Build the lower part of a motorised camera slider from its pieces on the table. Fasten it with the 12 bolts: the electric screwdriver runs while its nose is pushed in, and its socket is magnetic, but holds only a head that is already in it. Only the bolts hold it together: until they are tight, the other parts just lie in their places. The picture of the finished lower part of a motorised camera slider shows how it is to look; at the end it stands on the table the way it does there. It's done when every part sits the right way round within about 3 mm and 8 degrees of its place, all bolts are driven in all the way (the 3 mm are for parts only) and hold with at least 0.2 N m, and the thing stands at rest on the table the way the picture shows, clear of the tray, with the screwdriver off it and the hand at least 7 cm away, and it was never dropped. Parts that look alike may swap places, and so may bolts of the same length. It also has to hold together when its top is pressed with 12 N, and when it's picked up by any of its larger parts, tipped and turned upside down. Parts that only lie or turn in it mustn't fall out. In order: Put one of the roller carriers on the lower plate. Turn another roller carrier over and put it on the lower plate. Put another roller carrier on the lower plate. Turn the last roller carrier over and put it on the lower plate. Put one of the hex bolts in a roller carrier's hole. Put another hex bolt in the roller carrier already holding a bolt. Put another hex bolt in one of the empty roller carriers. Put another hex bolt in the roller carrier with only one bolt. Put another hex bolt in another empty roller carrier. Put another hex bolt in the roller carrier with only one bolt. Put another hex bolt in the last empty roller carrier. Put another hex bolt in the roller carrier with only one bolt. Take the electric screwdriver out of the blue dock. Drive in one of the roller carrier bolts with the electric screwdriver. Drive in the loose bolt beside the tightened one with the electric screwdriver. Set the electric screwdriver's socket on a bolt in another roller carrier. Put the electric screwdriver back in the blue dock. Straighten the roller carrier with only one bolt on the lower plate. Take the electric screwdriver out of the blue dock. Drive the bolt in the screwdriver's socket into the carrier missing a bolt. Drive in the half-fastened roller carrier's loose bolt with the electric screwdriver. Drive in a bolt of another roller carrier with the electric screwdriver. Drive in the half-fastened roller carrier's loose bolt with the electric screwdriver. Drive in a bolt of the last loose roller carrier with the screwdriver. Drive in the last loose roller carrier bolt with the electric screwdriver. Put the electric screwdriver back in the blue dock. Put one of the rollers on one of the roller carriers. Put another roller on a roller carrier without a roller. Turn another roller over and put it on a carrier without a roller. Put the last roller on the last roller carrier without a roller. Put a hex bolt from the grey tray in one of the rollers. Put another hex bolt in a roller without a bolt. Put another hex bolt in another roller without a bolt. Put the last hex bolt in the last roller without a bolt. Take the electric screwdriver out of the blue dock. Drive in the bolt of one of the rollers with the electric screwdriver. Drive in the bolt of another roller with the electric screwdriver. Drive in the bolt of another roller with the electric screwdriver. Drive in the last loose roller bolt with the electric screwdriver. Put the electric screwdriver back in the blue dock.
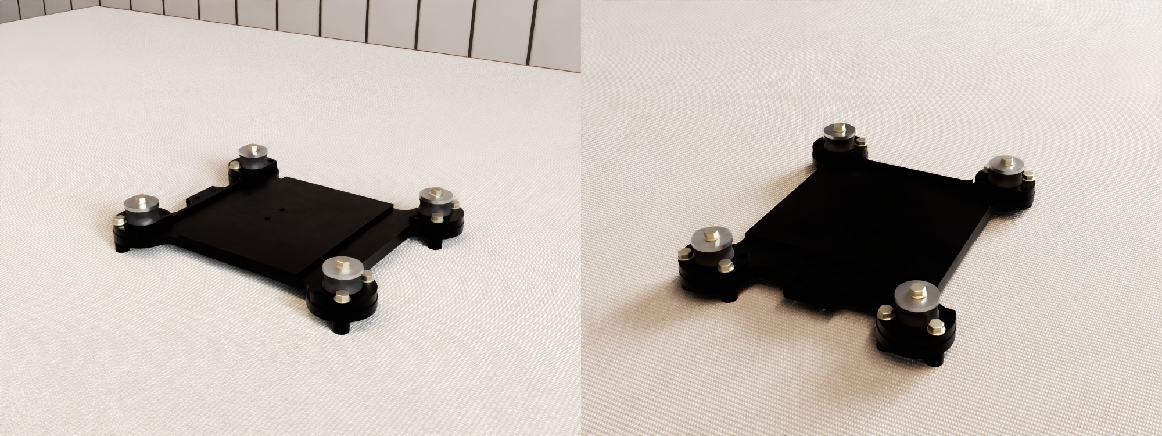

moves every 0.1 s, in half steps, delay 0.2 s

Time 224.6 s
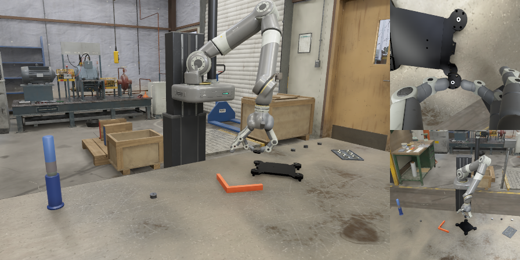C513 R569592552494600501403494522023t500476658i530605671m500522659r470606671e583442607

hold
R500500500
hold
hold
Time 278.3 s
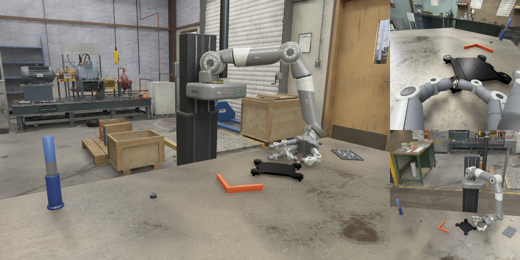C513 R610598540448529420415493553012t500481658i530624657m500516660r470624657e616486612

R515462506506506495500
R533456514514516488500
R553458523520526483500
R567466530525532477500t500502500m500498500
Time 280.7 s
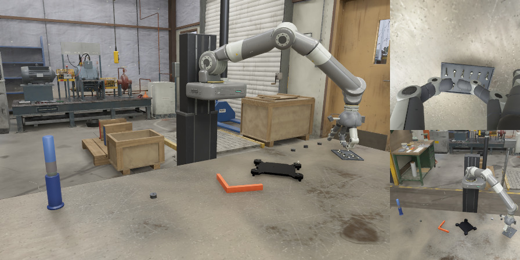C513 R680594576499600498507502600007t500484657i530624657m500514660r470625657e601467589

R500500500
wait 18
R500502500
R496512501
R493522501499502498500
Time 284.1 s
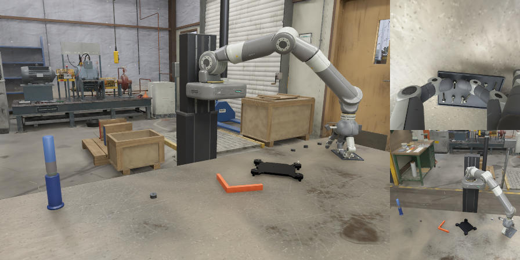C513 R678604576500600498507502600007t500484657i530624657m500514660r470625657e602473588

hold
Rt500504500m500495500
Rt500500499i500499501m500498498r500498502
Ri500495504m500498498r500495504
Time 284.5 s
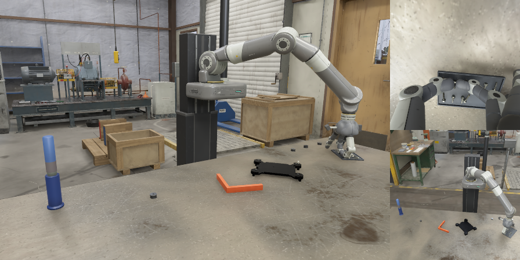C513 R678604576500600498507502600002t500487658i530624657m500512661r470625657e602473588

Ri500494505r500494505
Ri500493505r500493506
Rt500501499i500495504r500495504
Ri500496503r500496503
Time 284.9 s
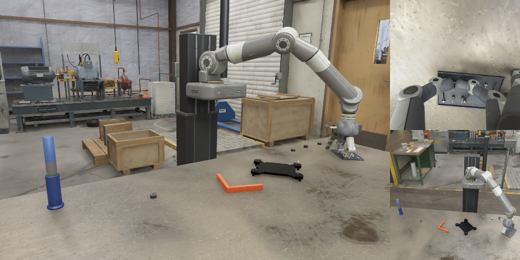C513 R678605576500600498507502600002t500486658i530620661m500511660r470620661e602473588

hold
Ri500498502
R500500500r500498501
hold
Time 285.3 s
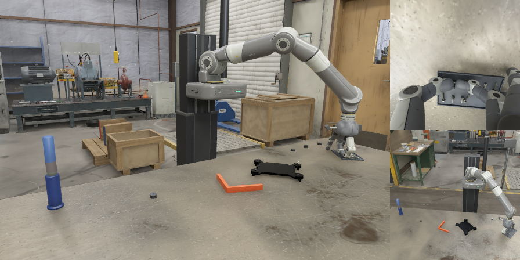C513 R678605576500600498507502600002t500486658i530615665m500511660r470616664e602473588

hold
hold
Rr500499501
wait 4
Rm500499500
hold
hold
hold
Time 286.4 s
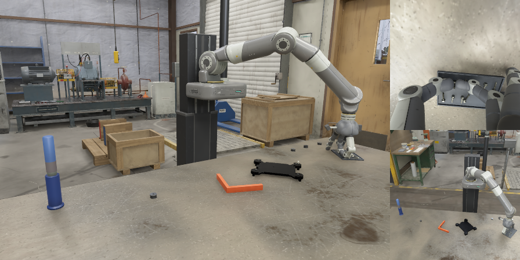C513 R678605576500600498507502600002t500486658i530615665m500511660r470616664e602473588

hold
Rm500498499
R500492500t500502499i500498501m500497498r500497502
R500478500i500496503r500495504
R489462493500496506500i500495503r500494504
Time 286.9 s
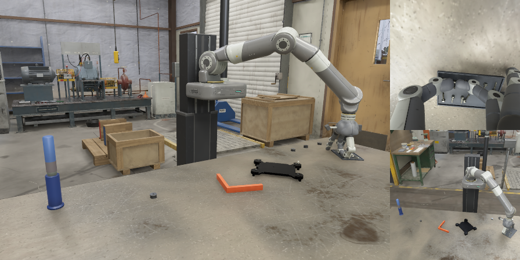C513 R678604576500600498507502600002t500486657i530615665m500511660r470616664e602472588

R470452480500488516500i500494504r500494504
R453448466502478527500r500495503
R437454456501470536500i500496502r500496503
R426466453499466543500
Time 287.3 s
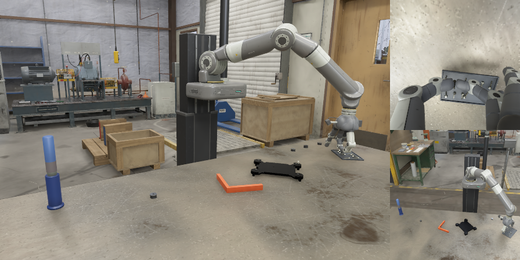C513 R673595573492600498500502600002t500486658i530609669m500511660r470609668e600467588

R422476451496466545500i500498501m500497499r500498501
R423486450493464545500
R423494452488464544500
R422500454485464544500
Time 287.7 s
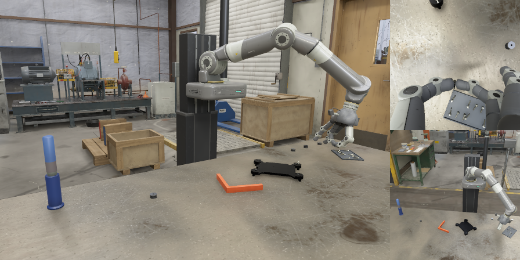C513 R658589563467594493478500597002t500486658i530606670m500511660r470606671e602468589

R422502454484464543500t500503499
R422504454480464541500
R422506454477464538500
R425508458477464535500
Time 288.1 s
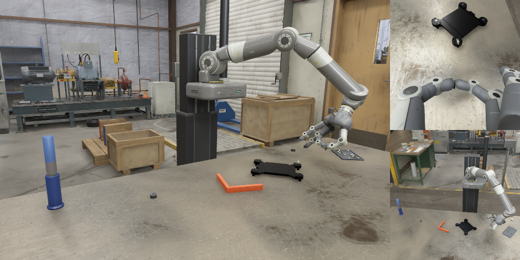C513 R641588552445579472452497588002t500486658i530606671m500511660r470605671e606471595

R432512460476466531500e518516527
R438516464478470527500m500496498
R443520470480474522500
R447520471480476520500
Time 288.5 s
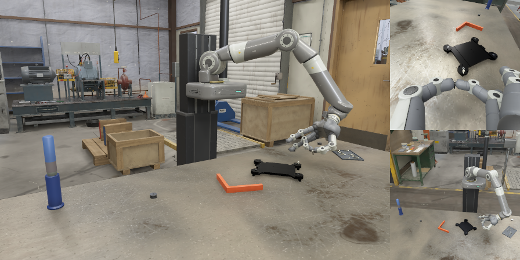C513 R624589542438556445431496573001t500486658i530605671m500511660r470605671e610472601

R451520473480476520500
R457518476482480515500
R469514482486484509500
R481508490492490506500
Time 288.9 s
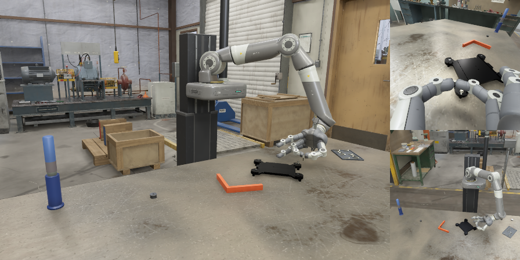C513 R612593535443537427420493559001t500486658i530605671m500511660r470605671e613478607

hold
hold
hold
hold
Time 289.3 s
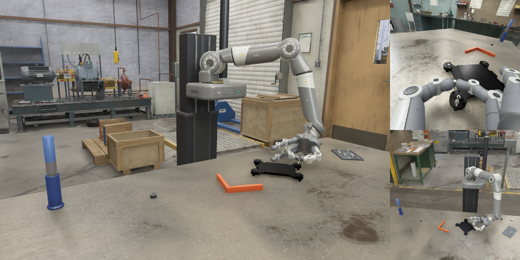C513 R608594532447530420416493553001t500486658i530605671m500511660r470605671e615482609

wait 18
R501504502
R502508506
R502508506
R504504505
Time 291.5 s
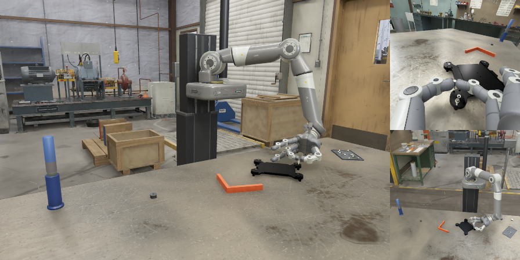C513 R608595533447530420416493553001t500486658i530605671m500511660r470605671e615483610

hold
hold
hold
hold
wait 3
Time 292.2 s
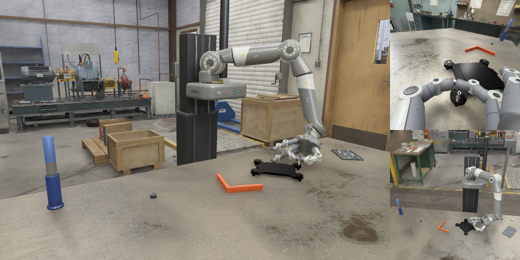C513 R609596533447530420416493553001t500486658i530605671m500511660r470605671e615484610

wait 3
R500502500
R500506500
R500512500
R497510500
hold
hold
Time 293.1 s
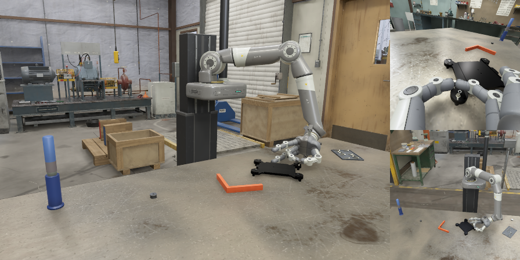C513 R609598533447529420416493553001t500486658i530605671m500511660r470605671e616485610

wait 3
Rt500501499m500498499
Rt500501500m500499500
Rt500499500m500501500
Rt500497500m500503500
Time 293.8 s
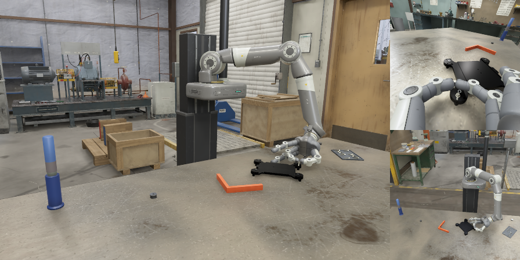C513 R608598533447530420416493553001t500486658i530605671m500511660r470605671e616485610

Rt500495500m500505500
Ri500507496m500505500r500507496
Ri500513492r500512492
Ri500514490r500514490
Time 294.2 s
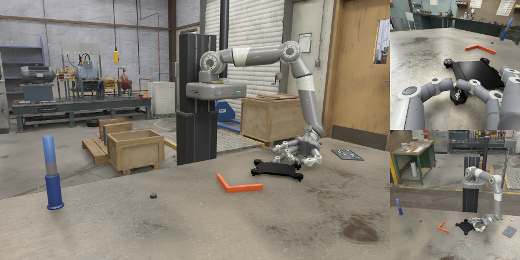C513 R608598533447530420416493553007t500484658i530606671m500514660r470606671e616485610

Ri500511491r500512491
Rr500508493
Ri500503497r500505496
hold
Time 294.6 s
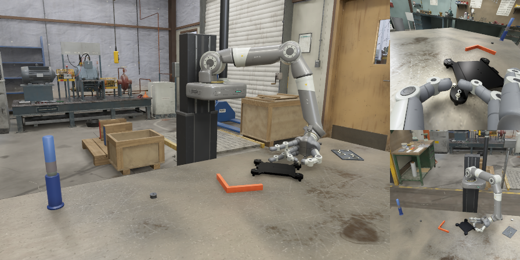C513 R608598533447530420416493553011t500482658i530617663m500516660r470622659e616485610

hold
Ri500505496
hold
hold
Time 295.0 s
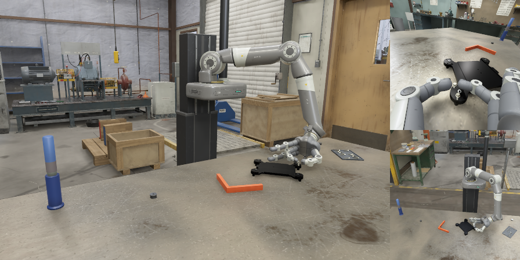C513 R608598533447530420416493553012t500482658i530616665m500516660r470624657e616485610

Ri500505496
Ri500505496
Ri500505496
hold
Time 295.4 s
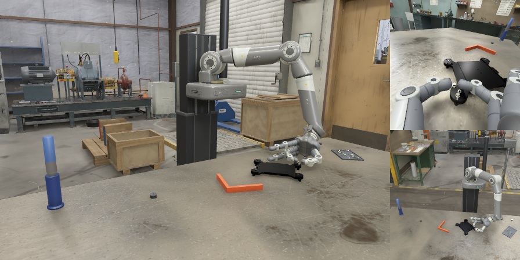C513 R608598533447530420416493553012t500482658i530622660m500516660r470624657e616485610

hold
hold
hold
hold
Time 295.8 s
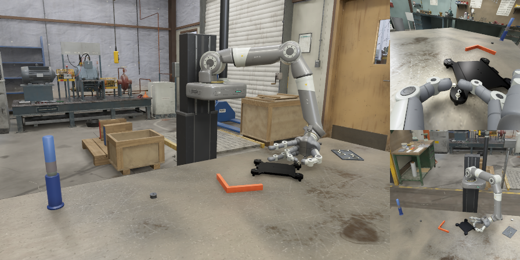C513 R608598533447530420416493553012t500482658i530624657m500516660r470624657e616485610

hold
hold
hold
hold
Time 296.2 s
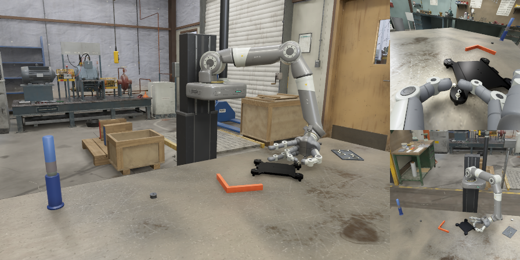C513 R608598533447530420416493553012t500482658i530625657m500516660r470624657e616485610

hold
hold
hold
hold
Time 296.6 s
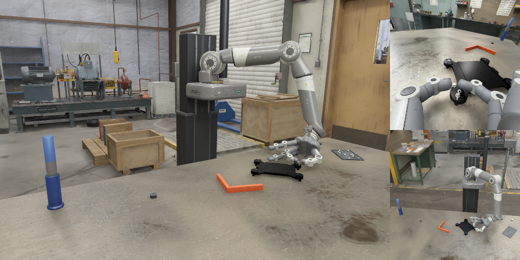C513 R608598533447530420416493553012t500482658i530625657m500516660r470624657e616485610

hold
hold
hold
hold
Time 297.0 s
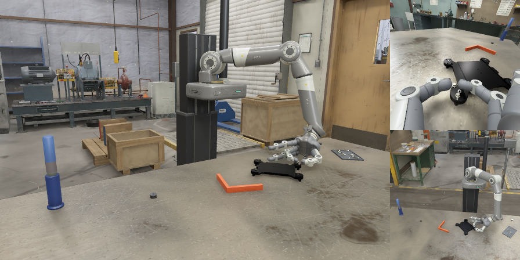C513 R608598533447530420416493553012t500482658i530625657m500516660r470624657e616485610

hold
hold
hold
hold
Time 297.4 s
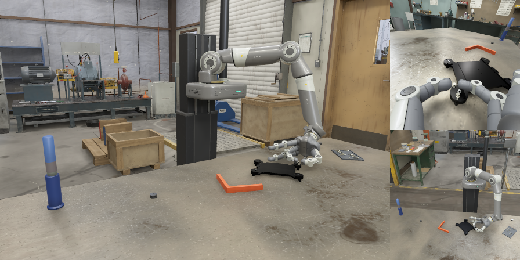C513 R608598533447530420416493553012t500482658i530625657m500516660r470624657e616485610

hold
hold
R500496500
R500484500
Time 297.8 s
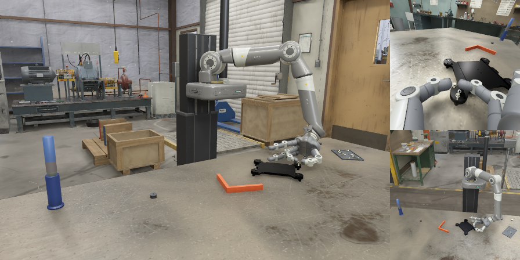C513 R608598533447530420416493553012t500482658i530625657m500516660r470624657e616485610

R505470503502502499500
R526460512508510494500
R551456523517522489500m500499500
R571460532524532482500t500502499i500498502m500496498r500498502
